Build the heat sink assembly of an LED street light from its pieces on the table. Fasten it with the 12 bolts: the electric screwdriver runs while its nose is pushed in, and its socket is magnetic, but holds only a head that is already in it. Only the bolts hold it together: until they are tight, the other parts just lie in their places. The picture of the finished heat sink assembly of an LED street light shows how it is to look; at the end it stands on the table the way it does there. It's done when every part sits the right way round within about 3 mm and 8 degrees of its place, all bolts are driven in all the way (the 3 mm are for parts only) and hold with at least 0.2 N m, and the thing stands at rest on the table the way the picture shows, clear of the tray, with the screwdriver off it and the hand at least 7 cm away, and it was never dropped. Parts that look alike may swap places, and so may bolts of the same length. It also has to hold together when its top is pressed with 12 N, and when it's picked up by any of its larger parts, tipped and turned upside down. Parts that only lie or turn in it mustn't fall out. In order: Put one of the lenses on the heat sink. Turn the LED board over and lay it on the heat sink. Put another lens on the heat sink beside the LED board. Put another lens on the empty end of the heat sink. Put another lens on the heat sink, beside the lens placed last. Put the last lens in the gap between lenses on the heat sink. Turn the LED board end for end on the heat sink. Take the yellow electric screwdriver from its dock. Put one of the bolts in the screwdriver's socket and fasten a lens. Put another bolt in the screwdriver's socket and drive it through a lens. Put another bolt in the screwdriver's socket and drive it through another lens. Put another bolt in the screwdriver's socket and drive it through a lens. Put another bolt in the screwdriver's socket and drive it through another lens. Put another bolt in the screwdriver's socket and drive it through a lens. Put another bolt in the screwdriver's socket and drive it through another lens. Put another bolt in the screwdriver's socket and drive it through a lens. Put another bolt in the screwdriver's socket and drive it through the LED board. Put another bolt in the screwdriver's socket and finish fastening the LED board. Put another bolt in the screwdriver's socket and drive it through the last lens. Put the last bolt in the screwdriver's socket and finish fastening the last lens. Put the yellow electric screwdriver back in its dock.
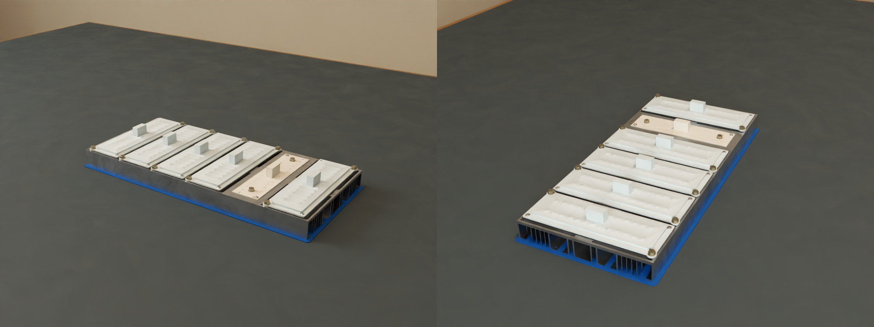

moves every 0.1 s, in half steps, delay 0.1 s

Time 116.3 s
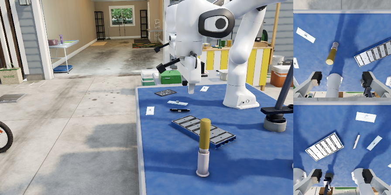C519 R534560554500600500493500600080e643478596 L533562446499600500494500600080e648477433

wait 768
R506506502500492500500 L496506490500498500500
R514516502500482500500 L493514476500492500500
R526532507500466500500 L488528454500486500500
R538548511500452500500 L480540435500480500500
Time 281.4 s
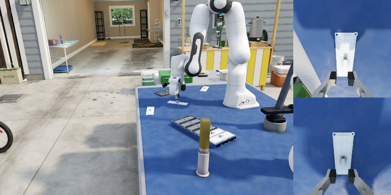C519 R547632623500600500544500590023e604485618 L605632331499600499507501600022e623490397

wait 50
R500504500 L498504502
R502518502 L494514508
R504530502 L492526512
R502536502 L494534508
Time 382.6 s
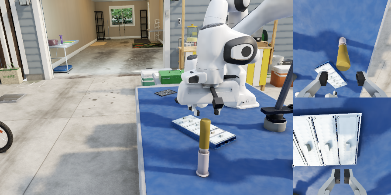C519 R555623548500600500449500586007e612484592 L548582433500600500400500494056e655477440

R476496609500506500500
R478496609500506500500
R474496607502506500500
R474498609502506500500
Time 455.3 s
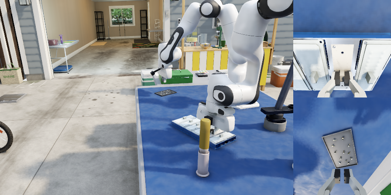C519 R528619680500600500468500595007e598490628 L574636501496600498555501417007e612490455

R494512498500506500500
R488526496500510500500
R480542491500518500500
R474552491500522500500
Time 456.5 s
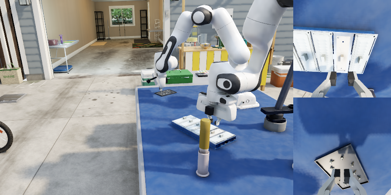C519 R521634677500600501489499599007e585500629 L575620501496600499561501421022e624483449

L498388502500474498500
L500386500500474498500
L500388498502474498500
L496392488502472498534
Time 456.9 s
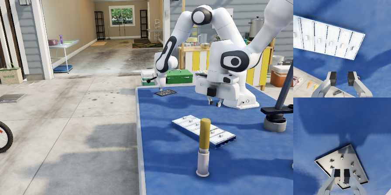C519 R521634677500600501489499599007e585500629 L574597501497600499575502434022e648477442

L491396472500470498500
L482410451500468498500
L472438427500466498500
L465466411500468498500
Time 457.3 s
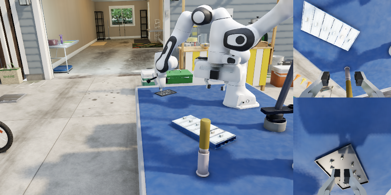C519 R521634677500600501489499599007e585500629 L571576491498600500589502455056e667478435

L461486403500470498500
L461496401500472498500
L461502399500474500500
L459502397500474500500
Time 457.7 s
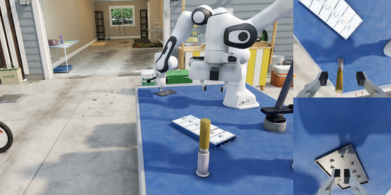C519 R521634677500600501489499599007e585500629 L564574473499600501596501472056e669478434

L459500395500474500500
L459500395500474500500
L459504395498476500500
L461512399498476498500
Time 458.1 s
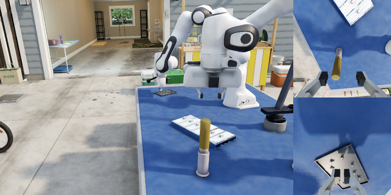C519 R521634677500600501489499599007e585500629 L555574451499600501600501491056e666478434

L463524409500474498500
L470534431500478500500
L483538461
L492528486
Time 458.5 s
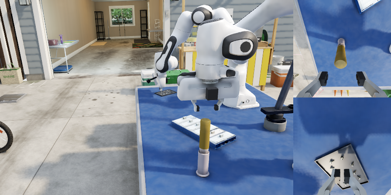C519 R521634677500600501489499599007e585500629 L548580433500600502600500507056e655477433

L498514496
hold
hold
R500500500
hold
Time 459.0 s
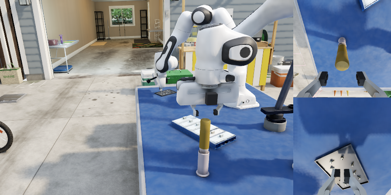C519 R521634677500600501489499599007e585500629 L548582433499600501600501507056e654477433

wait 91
L500508500
L498520500
L500536500
L500544500
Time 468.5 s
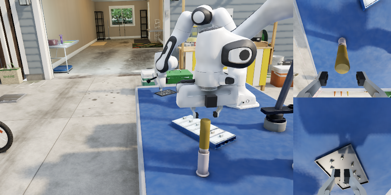C519 R521634677500600501489499599007e585500629 L547585433499600501600500507056e652476433

L502548500
L502544500
L502536500
L500526502
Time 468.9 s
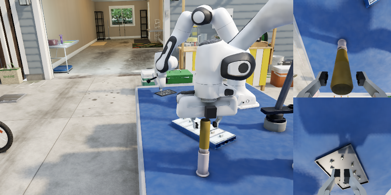C519 R521634677500600501489499599007e585500629 L548595433500600501600500507056e645477433

L498512502
hold
hold
L500500500498500500497
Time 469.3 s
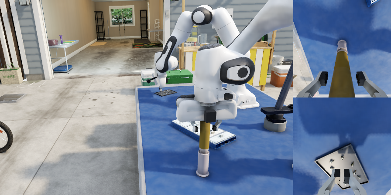C519 R521634677500600501489499599007e585500629 L548597433499600501600500507056e643477433

hold
L500500500500500500500
L500500498502500500497
hold
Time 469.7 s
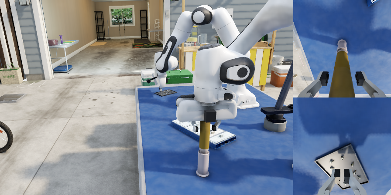C519 R521634677500600501489499599007e585500629 L548597433500600501600500507050e643477433

L500500500500500500497
hold
L500500500500500500497
hold
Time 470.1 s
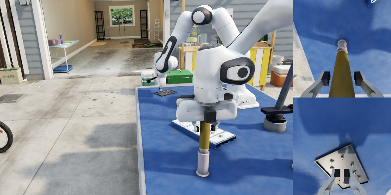C519 R521634677500600501489499599007e585500629 L548597433500600501600500507044e643477433

L500500500500500500497
hold
L500500500500500500497
hold
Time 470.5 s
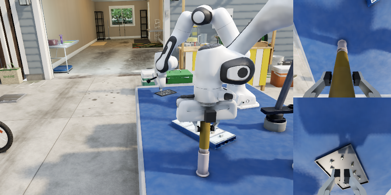C519 R521634677500600501489499599007e585500629 L548597433500600501600500507038e643477433

L500500500500500500497
hold
L500500500500500500497
hold
L500500500500500500497
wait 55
R500504500500504500500
R500512500500512500500
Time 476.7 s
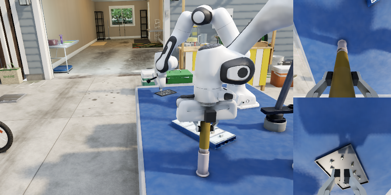C519 R521634677500600501489499599007e585500629 L548597433499600501600500507035e643477433

R500518500500514500500
R500522500500512500500
R500520500
R500516500498502500500
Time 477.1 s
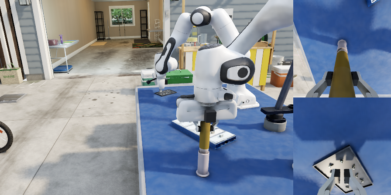C519 R521637677500600501497499600007e583502629 L548597433499600501600500507035e643477433

R498510500
R500510500
R500508500
R498504502
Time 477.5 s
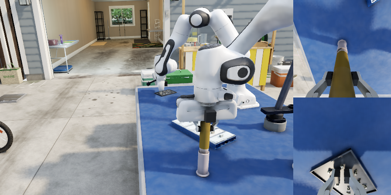C519 R521641677500600500498500600007e581504631 L548597433499600501600500507035e643477433

R498504500
R500502500
hold
R500500500500500500497
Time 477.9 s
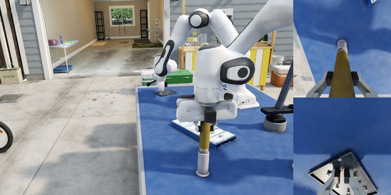C519 R521641677500600500498500600007e581504631 L548597433499600501600500507035e643477433

hold
hold
hold
hold
hold
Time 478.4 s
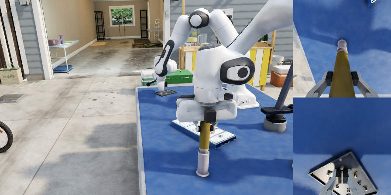C519 R521641677500600500498500600002e581504631 L548597433499600501600500507035e643477433

hold
hold
hold
hold
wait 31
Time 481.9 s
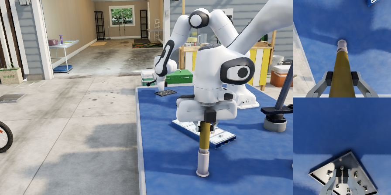C519 R521641677500600500498500600002e581504631 L548597433499600501600500507035e643477433

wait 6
L500498500500500500490
L500484500500500500490
L500466500500500500490
L498446500
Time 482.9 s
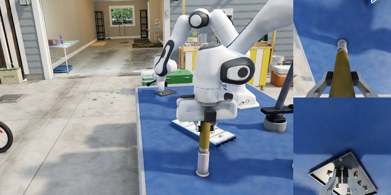C519 R521641677500600500498500600002e581504631 L548595433500600501600500507035e646477433

L498434500
L498426500
L498426498
L498428498
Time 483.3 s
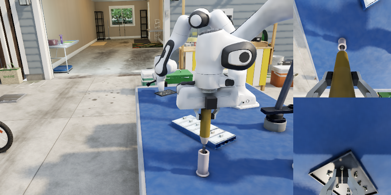C519 R521641677500600500498500600002e581504631 L548584433499600501600500507035e653476433

L494430504500498500500
L483436525500488500500
L470446549500476500500
L456454571498466500500
